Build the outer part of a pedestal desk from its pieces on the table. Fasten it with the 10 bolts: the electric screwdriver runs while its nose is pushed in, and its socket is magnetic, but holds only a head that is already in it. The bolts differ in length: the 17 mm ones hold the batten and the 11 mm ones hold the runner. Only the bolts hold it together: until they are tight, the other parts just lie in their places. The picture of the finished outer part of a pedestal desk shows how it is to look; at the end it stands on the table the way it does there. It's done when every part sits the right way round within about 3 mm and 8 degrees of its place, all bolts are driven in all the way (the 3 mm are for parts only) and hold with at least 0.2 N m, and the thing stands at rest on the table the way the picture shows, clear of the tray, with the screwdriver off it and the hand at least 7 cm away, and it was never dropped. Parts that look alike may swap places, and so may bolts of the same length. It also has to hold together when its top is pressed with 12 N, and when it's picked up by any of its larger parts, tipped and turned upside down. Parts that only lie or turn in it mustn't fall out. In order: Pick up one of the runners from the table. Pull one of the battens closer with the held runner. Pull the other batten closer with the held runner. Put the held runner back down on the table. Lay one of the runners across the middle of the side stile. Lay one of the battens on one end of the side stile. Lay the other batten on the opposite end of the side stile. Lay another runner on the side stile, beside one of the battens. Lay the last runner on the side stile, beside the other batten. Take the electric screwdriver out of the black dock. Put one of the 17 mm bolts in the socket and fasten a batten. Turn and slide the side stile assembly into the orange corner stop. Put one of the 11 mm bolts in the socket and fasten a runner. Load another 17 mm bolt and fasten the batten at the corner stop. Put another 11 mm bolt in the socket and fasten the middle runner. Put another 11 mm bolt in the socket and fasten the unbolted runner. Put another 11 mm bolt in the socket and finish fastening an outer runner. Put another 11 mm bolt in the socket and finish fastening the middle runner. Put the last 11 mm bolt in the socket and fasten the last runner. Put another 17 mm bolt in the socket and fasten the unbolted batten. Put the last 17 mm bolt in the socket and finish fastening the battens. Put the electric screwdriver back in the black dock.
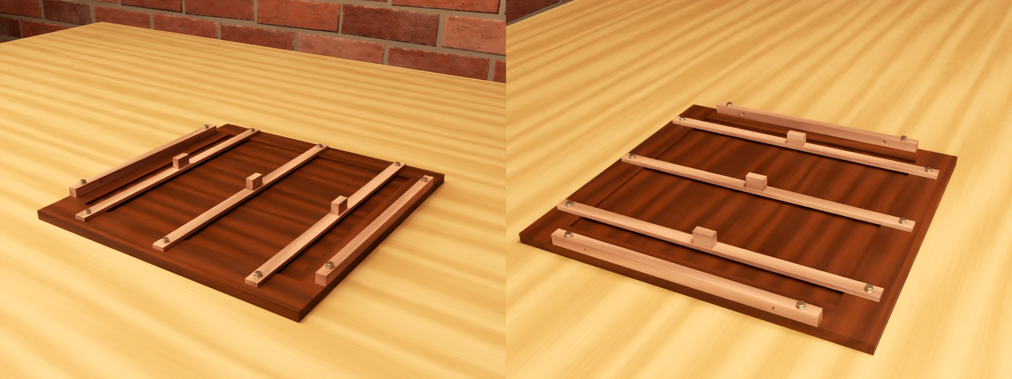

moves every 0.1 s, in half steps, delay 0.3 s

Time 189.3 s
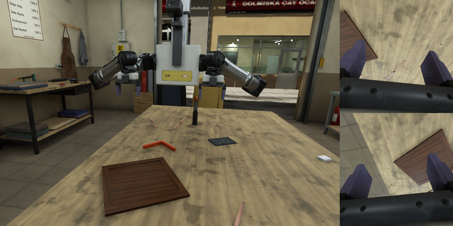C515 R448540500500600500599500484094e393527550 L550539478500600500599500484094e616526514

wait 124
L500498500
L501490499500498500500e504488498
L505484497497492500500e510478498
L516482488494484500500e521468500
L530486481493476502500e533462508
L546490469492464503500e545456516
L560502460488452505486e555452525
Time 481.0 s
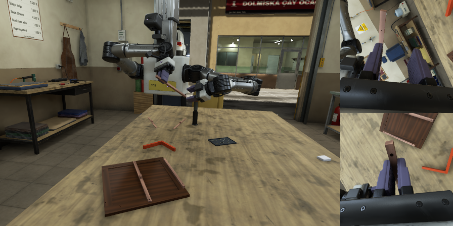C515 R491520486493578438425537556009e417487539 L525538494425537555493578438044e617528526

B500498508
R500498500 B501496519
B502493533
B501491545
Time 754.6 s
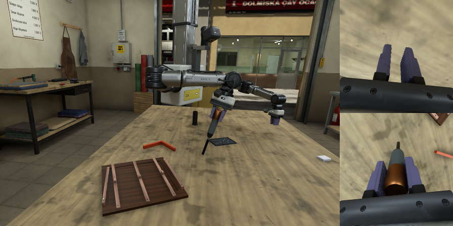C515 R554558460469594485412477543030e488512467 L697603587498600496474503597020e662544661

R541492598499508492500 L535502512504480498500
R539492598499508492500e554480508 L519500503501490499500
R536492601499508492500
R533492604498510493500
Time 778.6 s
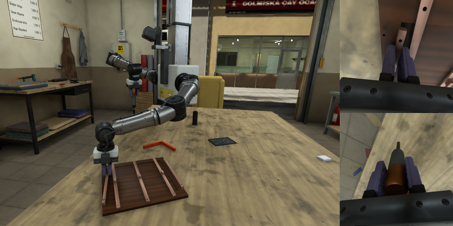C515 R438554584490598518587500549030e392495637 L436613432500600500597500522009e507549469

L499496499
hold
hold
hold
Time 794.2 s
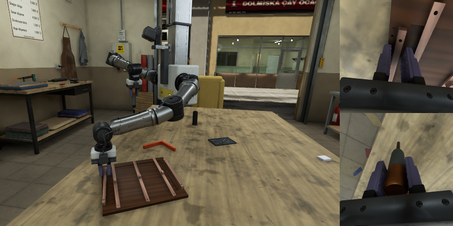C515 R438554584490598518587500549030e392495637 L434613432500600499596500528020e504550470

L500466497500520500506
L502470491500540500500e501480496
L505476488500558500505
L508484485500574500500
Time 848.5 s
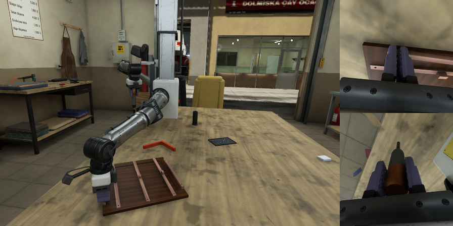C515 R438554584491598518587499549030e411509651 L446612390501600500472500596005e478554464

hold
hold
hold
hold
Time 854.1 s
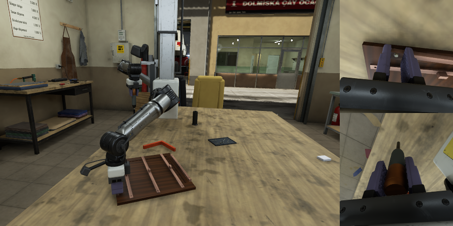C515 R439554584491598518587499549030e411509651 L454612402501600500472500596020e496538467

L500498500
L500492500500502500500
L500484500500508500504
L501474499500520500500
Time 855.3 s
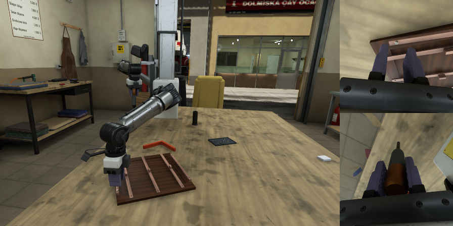C515 R439554584491598518587499549030e411509651 L455603402501600500512500599028e498536467

hold
hold
hold
L500500500500500500497
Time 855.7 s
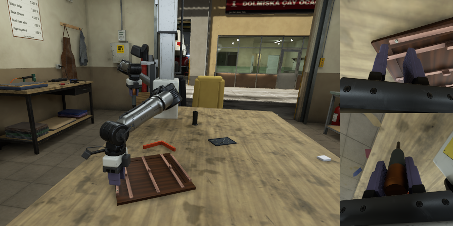C515 R439554584491598518587499549030e411509651 L455602402501600500516500599028e499536467

hold
hold
hold
hold
hold
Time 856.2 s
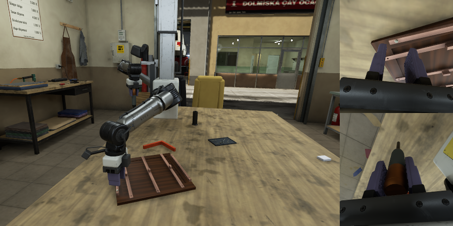C515 R439554584491598518587499549030e411509651 L455602402501600500516500599030e499536467

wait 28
L499500504500502500497
L495498514500508500507
L492496527500516500490e522492506
L487494545500526500500
L483494565500538500500
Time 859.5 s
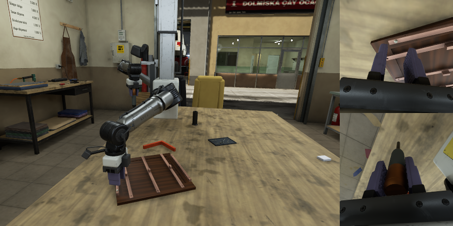C515 R439554584491598518587499549030e411509651 L454602403501600500518500598030e499535468

L478492585500550500500
L475490598501558501500
L474490605501560501500
L474490605500562500500
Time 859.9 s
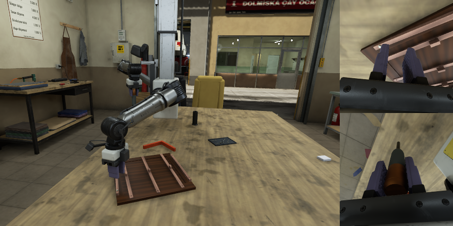C515 R439554584491598518587499549030e411509651 L451601416501600499543500591020e506530470

L472490607500562500500
L471492608503562500500
L472494607503560500500
L472496598501556501500
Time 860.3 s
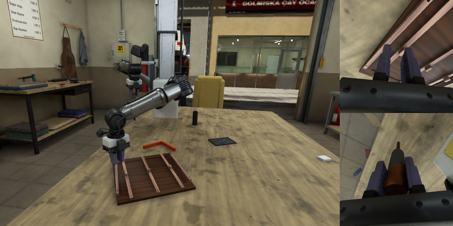C515 R439554584491598518587499549030e411509651 L446599438500600499577501564020e513525474

L475494582501548501500e504504501
L483494562501536499500
L490496542501524499500
L496498523500514500500
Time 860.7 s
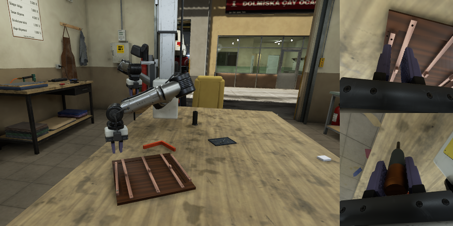C515 R439554584491598518587499549030e411509651 L440598458500600499596500529020e515524476

L498498509
hold
L500500500
hold
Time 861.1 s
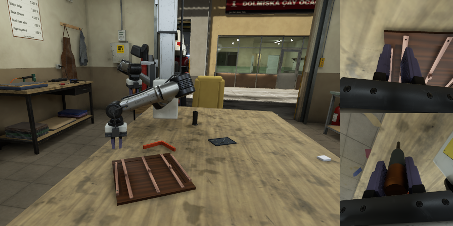C515 R439554584491598518587499549030e411509651 L439597464500600499598500517020e515524476

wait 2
R500492500 L500494500
R499480499e500482500 L500482500e500484500
R499466499e500466500 L500468500e499468499
R501454499e499454499 L499456499e499454499
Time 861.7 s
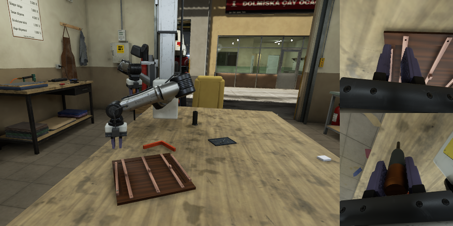C515 R439554584491598518587499549030e411509651 L439597464500600499598500518020e515524476

R501448499e499446499 L499448499e499446499
R500436500e500436500 L500438500e499436499
R500430500e497428500 L500432500e500430497
R500426500e496424499 L500428500e501428496
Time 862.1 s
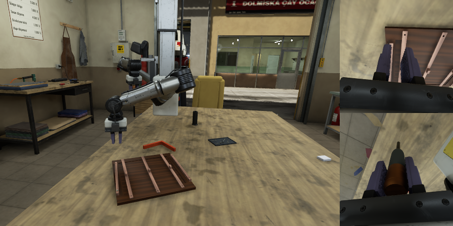C515 R439545584491598518587499549030e411500650 L439588464500600499598500518020e515515476

R500428500e491422498 L500428500e501426493
R500430500e487422497 L500432500e501426490
R500436500e484424494 L500438500e500432484
R497444500e480430493 L500446500e500440482
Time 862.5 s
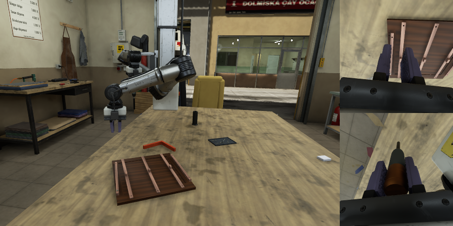C515 R439530584491598518587499549030e413487651 L439573464500600499598500518020e515501477

R497456500e478440491 L500456500e502450480
R500470500e475454492 L500470500e503462479
R500484500e478468491 L500486500e502478480
Re483482493
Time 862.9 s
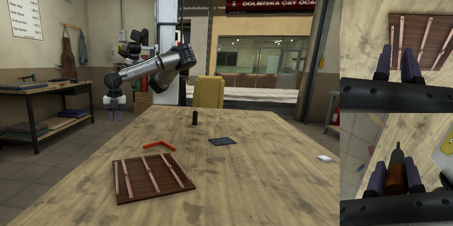C515 R438519584491598518587499549030e413476652 L439562464500600499598500518020e515490478

R500498500 Le501496490
hold
hold
hold
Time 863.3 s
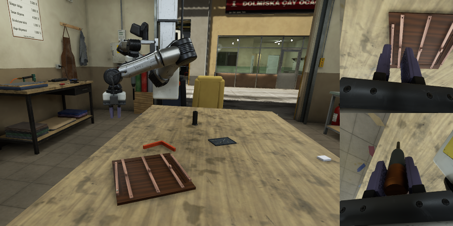C515 R438517584491598518587500549030e411472651 L439560464500600499598500518020e515486476

hold
B500500504
L500498500 B499500511
B499501519
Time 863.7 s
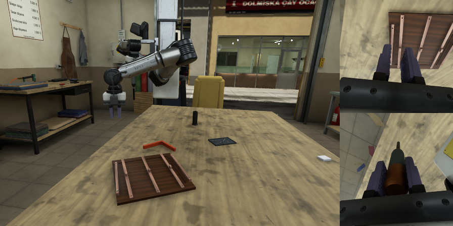C515 R438517584491598518587499549030e411472651 L439560464500600499598500518020e515487476

B498501528
B497500536
B496500545
B496501552
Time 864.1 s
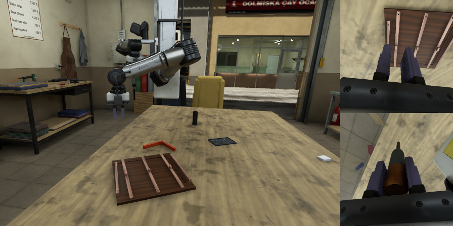C515 R440517581490598518585499553030e410472646 L447560461500600499597500523020e522487476

B496501559
B495501564
B494502570
B494503575
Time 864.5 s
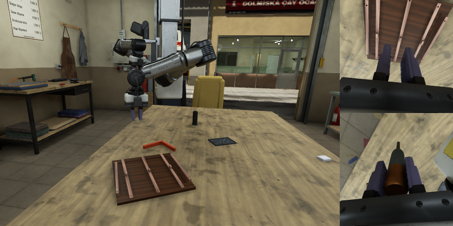C515 R448517573487598516576499565030e408472633 L471560455500600499593500536020e544487482

B494503580
B493503583
B493504585
B494504586
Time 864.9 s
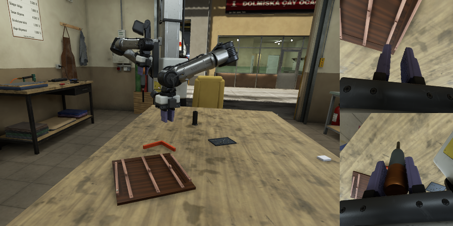C515 R460517563484598513561499579030e409472613 L508560452500600499583500555020e574487494

B494504587
B494505587
B495506586
B495506584
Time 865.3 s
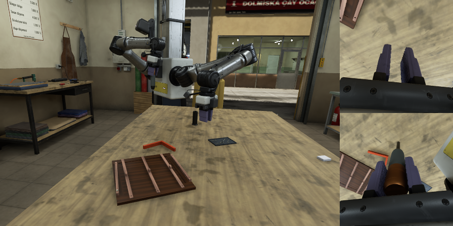C515 R477517554482598509539499592030e415472590 L551560459500600499567500574020e604487515

B495505581
B496505577
B497505572
B498505567
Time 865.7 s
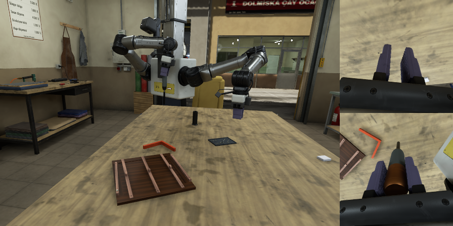C515 R496517549480598504516499599030e427472569 L590560475501600499547500588020e628487542

B498505561
B498504555
B498503548
B499503540
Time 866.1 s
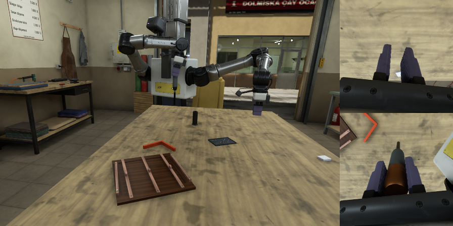C515 R511517548480598500496499600030e439472554 L618560493501600500529500596020e642487567

B500502531
B500502523
B500501515
hold
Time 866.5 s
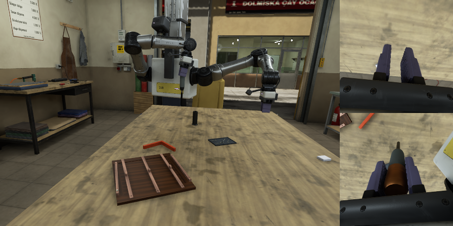C515 R520517549480598497485499599030e448472546 L633560507501600500518500598020e648487583

B499500505
B499501511
B500502520
B500502529
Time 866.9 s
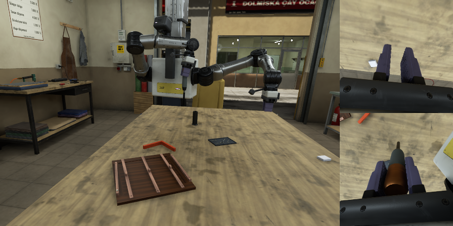C515 R522517549480598497482499598030e450472544 L636560511501600500515500599020e649487587

B500502537
B500503546
B499504553
B499505559
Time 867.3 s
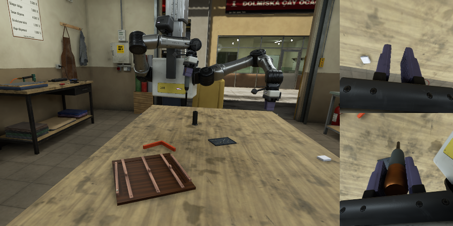C515 R528517550480598495474499597030e457472539 L645560521501600500507500600020e652487598

B500506565
B500506571
B500506576
B501506579
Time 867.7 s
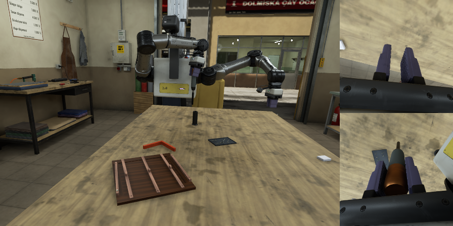C515 R540517553481598492459499591030e471472531 L660560544501600500491500600020e654487621

B501507582
B501507585
B502507586
B503507587
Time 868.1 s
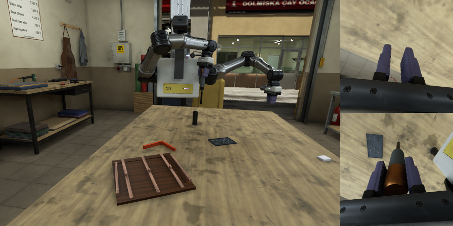C515 R555517560483598488439499579030e493472523 L674560578501600500468500595020e652487652

B503507587
B503507586
B503507584
B504506581
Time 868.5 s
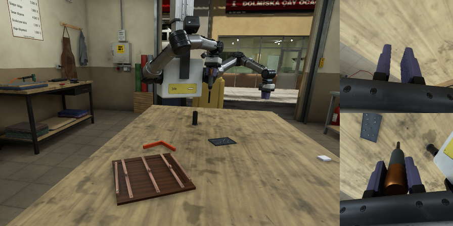C515 R570517571487598484421499562030e519472520 L681560618501600500446500584020e641487684

B504505577
B504505572
B504504567
B504503561
